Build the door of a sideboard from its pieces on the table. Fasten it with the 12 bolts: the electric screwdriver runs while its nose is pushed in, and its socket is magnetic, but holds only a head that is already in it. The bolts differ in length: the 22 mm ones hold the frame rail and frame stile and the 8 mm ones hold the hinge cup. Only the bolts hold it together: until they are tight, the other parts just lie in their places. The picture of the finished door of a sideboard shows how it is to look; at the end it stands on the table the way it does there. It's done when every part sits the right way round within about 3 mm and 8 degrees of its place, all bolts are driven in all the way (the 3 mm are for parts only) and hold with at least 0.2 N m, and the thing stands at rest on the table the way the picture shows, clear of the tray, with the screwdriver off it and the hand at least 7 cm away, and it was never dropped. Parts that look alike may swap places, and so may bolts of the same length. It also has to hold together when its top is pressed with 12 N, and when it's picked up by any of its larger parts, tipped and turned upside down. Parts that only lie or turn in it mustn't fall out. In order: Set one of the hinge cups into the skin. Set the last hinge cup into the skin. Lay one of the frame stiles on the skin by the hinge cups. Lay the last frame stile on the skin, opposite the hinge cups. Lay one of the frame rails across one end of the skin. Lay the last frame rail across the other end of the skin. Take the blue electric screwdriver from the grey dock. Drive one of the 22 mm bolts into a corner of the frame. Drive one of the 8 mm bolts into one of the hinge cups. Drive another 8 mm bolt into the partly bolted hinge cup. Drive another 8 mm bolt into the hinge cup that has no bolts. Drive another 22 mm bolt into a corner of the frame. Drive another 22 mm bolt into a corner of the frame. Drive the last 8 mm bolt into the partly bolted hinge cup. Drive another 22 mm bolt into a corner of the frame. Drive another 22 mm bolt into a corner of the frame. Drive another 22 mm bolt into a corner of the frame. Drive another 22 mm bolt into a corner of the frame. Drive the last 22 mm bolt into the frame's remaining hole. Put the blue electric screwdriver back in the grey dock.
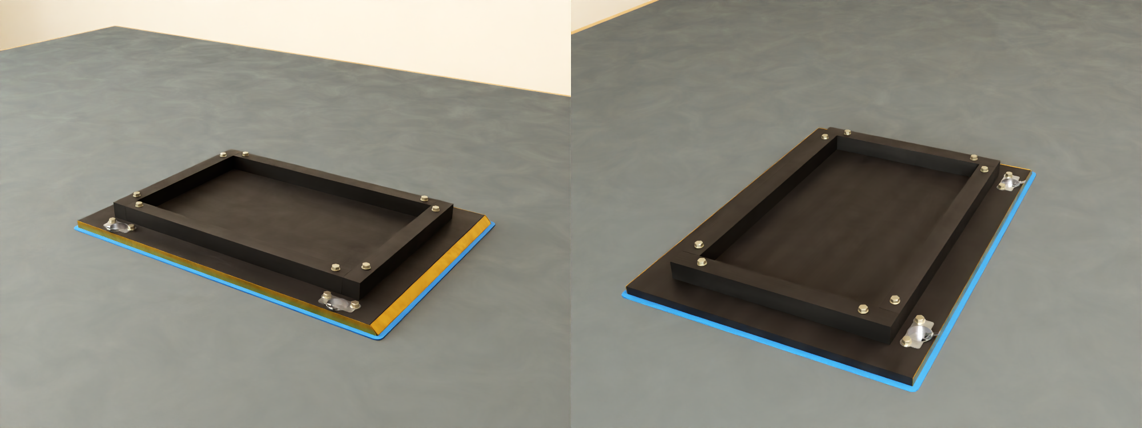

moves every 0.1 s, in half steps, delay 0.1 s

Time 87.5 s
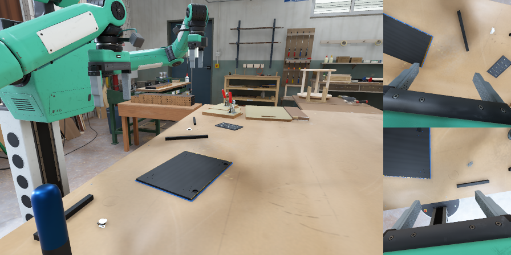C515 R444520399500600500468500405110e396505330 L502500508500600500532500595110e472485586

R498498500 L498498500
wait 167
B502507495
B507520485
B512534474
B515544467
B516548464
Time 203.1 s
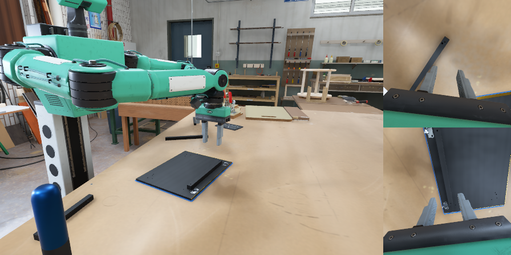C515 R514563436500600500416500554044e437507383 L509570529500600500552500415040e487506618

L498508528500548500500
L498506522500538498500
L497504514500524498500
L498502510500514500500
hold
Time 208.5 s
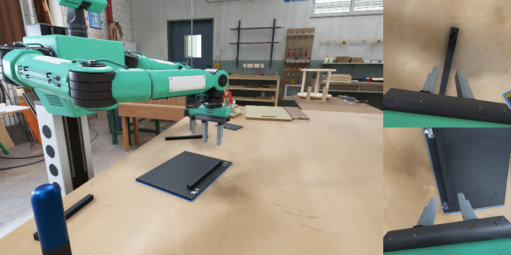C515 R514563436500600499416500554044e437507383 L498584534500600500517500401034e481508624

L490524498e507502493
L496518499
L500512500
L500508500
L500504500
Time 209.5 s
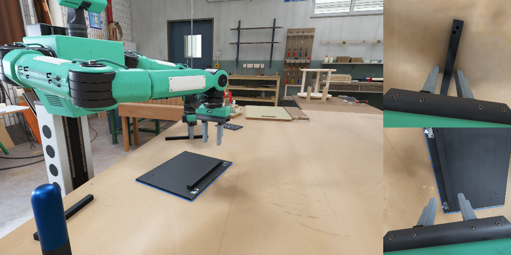C515 R514563436500600499416500554044e437507383 L496591534501600500517500401034e482510623

hold
hold
hold
hold
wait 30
R496498499502500498500
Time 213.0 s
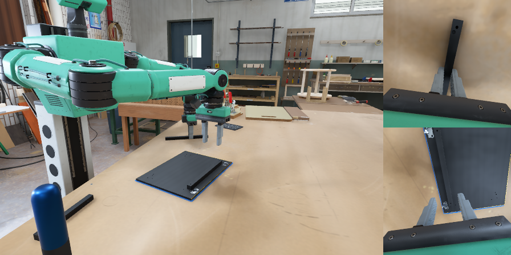C515 R514563436500600499416500554044e437507383 L496591534501600500517500401014e482510623

R492496500505498497500 L498492500
R487494504509496496500 L496484499
R478490508518492491500 L496472499
R469486510527488485503 L498460498
R459482512535484478500 L498452491
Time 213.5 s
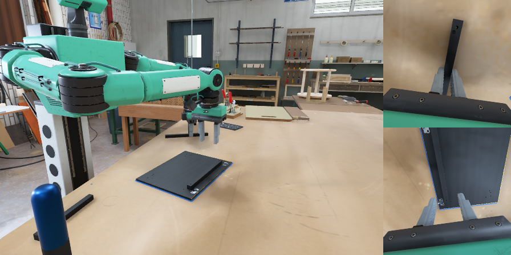C515 R511561438505599510413500550044e434509379 L496586534501600500517500401014e482509623

R452478517542482474495 L496450481497498504500
R449476518545480470500 L491456451479494512500
R449474518545480468500 L487464420459488520500
R449472520545482468500 L485472403450486527500
R447470520544484466500 L485476393447486530500
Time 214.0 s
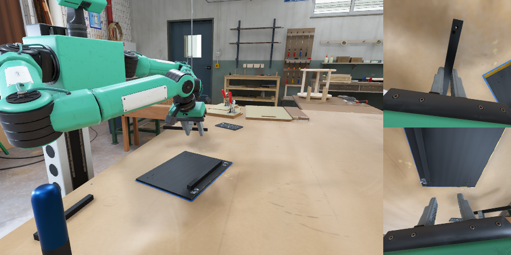C515 R498555443526583549407509535041e413521362 L494575521490597480524483404014e482507623

R447468518544484464500 L486476389447486532500
R446468516544484462497 L486474387448486535500e522524472
R446468516543488460500 L486472387448486535500
R446468514541490459497 L487470389450488535500
R447468512541492459500 L485468393450490537500
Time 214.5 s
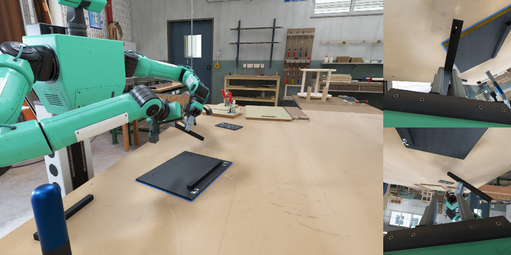C515 R484546448541545579410530530037e387538355 L490568491467570436546453425014e487513617

R451468511539492459500 L486468395449490539500
R457474512534494464500 L487470400451492539500e511588447
R464478509528498473500 L487472404452494537500
R475484505520500482500 L490474416458494535500
R485490503513500488500 L493478433466496528500e475600444
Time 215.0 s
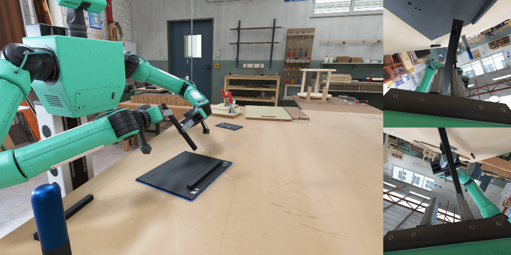C515 R473539450546505589421548538037e367557361 L486560463455520413569447451014e490535603

R491496502505500493500 L495486456476498518500e472582456
L495492476485498511500
L496494489
hold
L498498500
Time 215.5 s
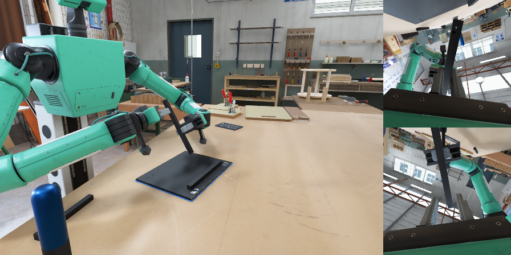C515 R471539450546500589423550540037e364561364 L485557455455501411577450461014e485552593

hold
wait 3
R502500502500500500503
R505504507
R510510512500498500494
R518520520
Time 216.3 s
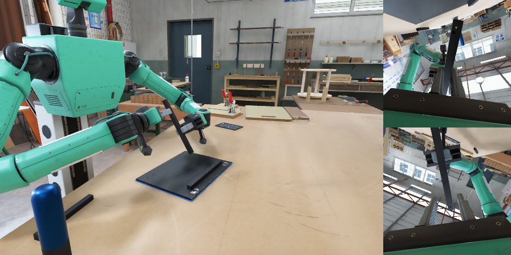C515 R472540451546500589423550540039e364562365 L485557455455501411577450461014e485552593

R525524526
R527522530
R523516527
R516506524
R509498518498500500503
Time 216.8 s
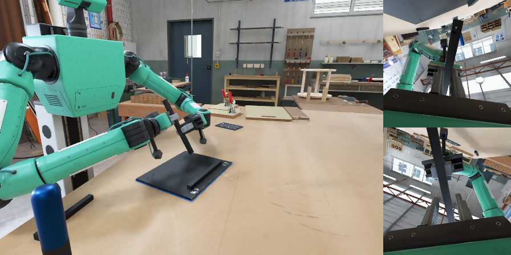C515 R479545458545500589423550539034e372566370 L485557455455501411577450461014e485552593

R504498511
R501498506
R499498504500500500495
R498498502
hold
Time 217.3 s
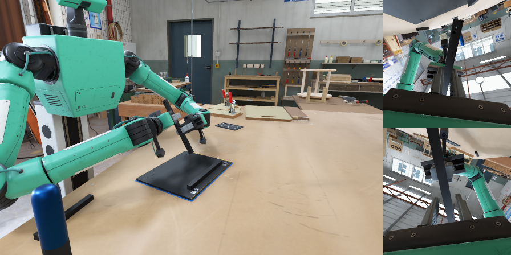C515 R481545460545500589423550539032e375566371 L485557455455501411577450461014e485552593

R498498500500500500468
hold
hold
hold
R498498500
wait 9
L498498502500502500518
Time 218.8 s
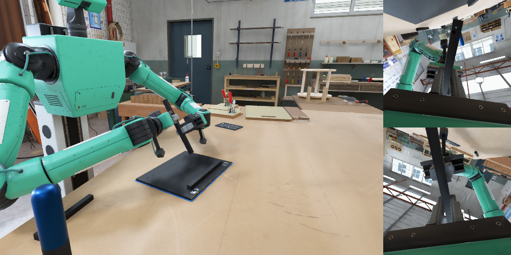C515 R481545460545500589423550539014e375566371 L485557455455501411577450461014e485552593

hold
L498498500
hold
L500498502
L501498506e492510500
L504498511
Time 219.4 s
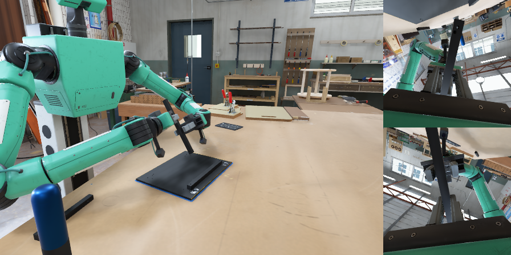C515 R481545460545500589423550539014e375566371 L485557455454501411577450460032e485552593

L508500522e484512511
L516500534
R498502502497500504500 L517500546503500496500
R499506506492500509500 L520500553510500492500
R498512510484500517500 L517504556528500481500
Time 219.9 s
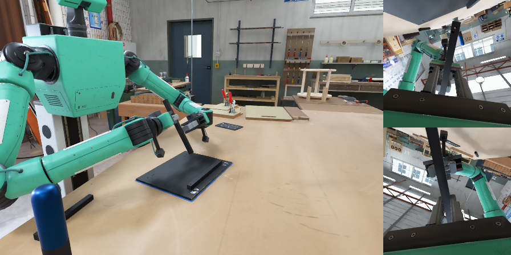C515 R481545460545502589422550538014e375565370 L489557462455502411576449460032e481552598

R500518512477502524500 L515508558542502472500e531400549
R500524512469504533500 L516510562547502467500
R499530514464504540500 L516510564550504465500
R499530514461506541500 L513510566549506467500
R502530513459510541500 L513510566549506467500
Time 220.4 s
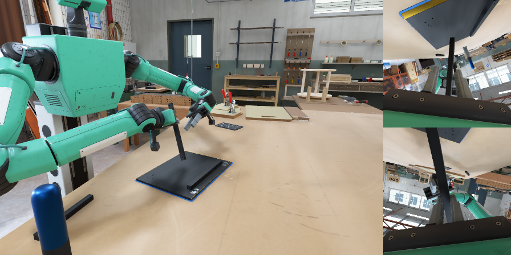C515 R481552464542534584411535530014e387547360 L494560479460545421562449440032e487529611

R500530510457514540500 L515510566549506467500
R498528510460514539500 L515510566549508469500
R498528510458516536500 L517508569551510469500
R496528509456518536500 L517504569553510470500
R496526509456518536500 L517504569553508472500e522474482
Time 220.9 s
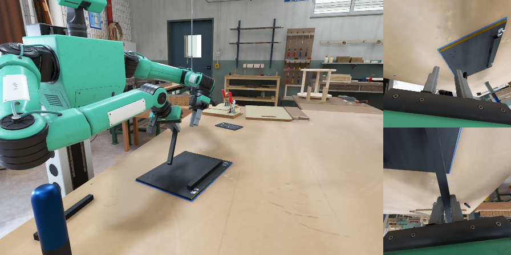C515 R482560467530575559406512532014e408532363 L500563497476585454544467416032e489516613

R496524507456520534500 L514502564548508473500
R496522507455520530500 L511500555543510478500
R495520505458518526500 L508500542534508484500
R495518505463516521500 L505500527525506489500
R495512503470514516500 L501500515516504493500
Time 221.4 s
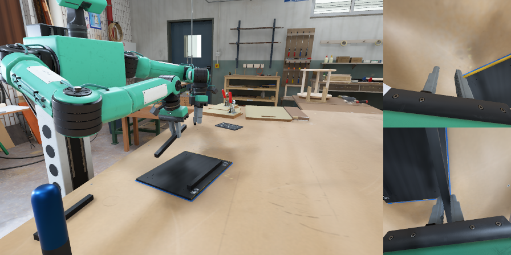C515 R481568469509598518412499548014e431520378 L505564514497600493533495406032e493511609

R496506501480510510500 L499500506
R498502502489504506500
R498500500
R498500500498500500500
hold
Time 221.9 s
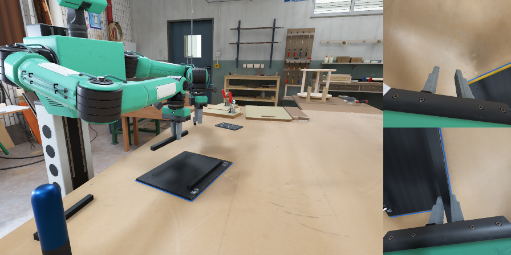C515 R481570470500600501416499554014e438517387 L505564516500600500531500405032e494511608

hold
hold
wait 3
R497502495
R496508487
R497518475
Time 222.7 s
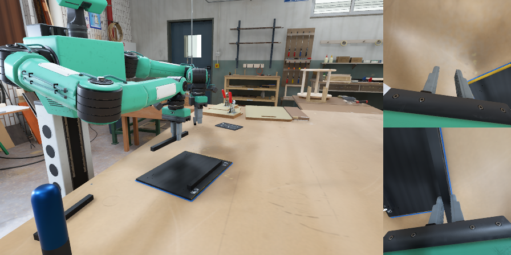C515 R481571469500600501416500554014e438517387 L505564516500600500531500405032e494511608

R497528465
R496538456
R497544455
R499544465
R500538482
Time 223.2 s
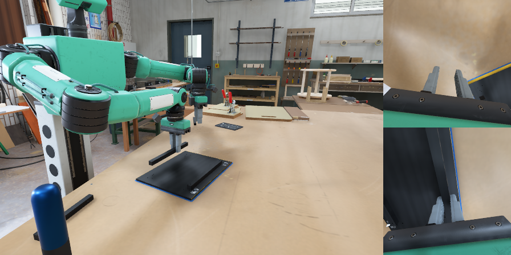C515 R481581459500600501416500554014e432521380 L505564516500600500531500405032e494511608

R497530493
R498518498
R498510500
R496504499
hold
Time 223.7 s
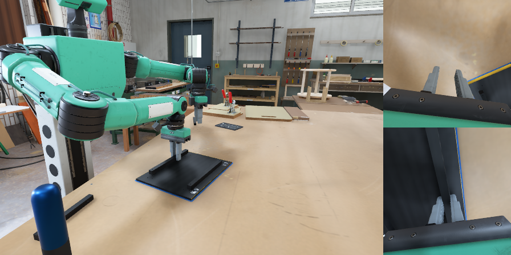C515 R481587458500600501416500554014e431524379 L505564516500600500531500405032e494511608

R498498500
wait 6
R498500500500500502500
R498502500
R498504500
R496502499
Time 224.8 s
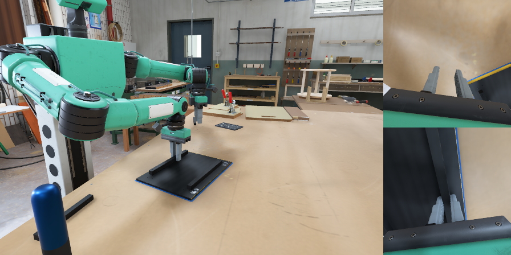C515 R481588458499600500416499554014e431524380 L505564516500600500531500405032e494511608

R496502499
R500500498
hold
R500498502
R495500503
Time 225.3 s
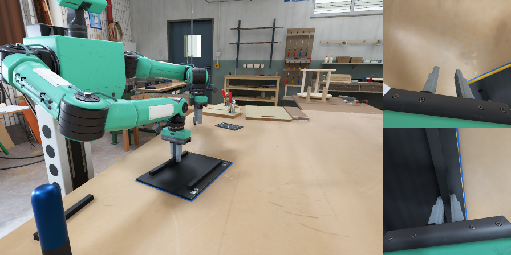C515 R481589458499600500416499554014e431525380 L505564516500600500531500405032e494511608

hold
R494498499
hold
R495498497
R497498495
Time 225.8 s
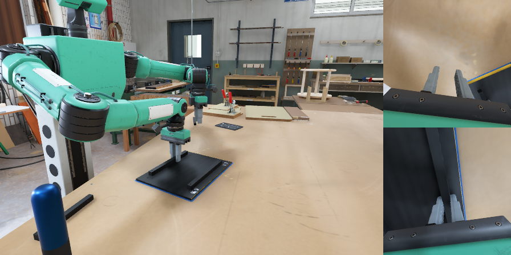C515 R481589458499600500416499554014e431525380 L505564516500600500531500405032e494511608

R497498495
R499498496
R500498498
R500498502
hold
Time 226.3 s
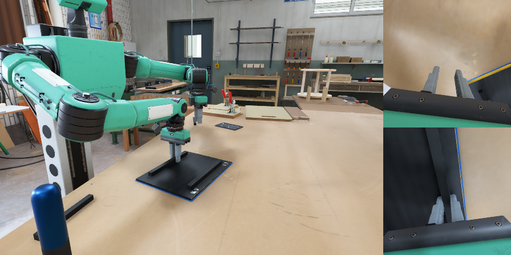C515 R481589457499600500416499554014e430525379 L505564516500600500531500405032e494511608

R498500502
hold
R498498500
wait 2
R498496500
hold
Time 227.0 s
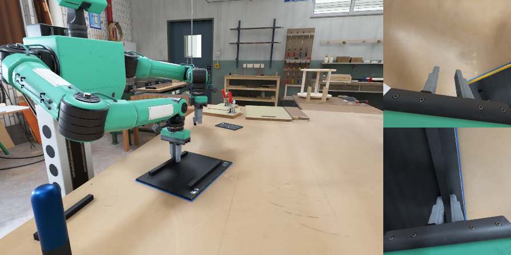C515 R481589458499600500416499554014e430525380 L505564516500600500531500405032e494511608

hold
R498500500
R500500500
hold
hold
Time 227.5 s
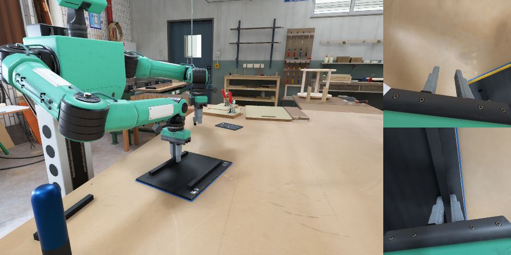C515 R481589458499600500416499554014e431525380 L505564516500600500531500405032e494511608

R498498502
R495498503
hold
R494498499
R495498497
R497498495
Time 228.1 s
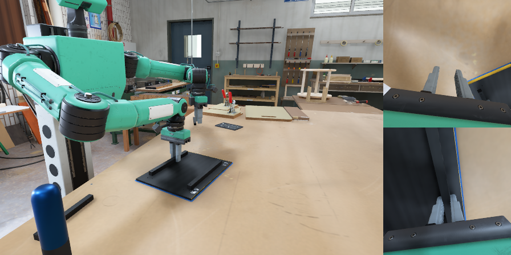C515 R481589458499600500416499554014e431525380 L505564516500600500531500405032e494511608

R499498496
R501498496
R500498498
R500500500
R498500502
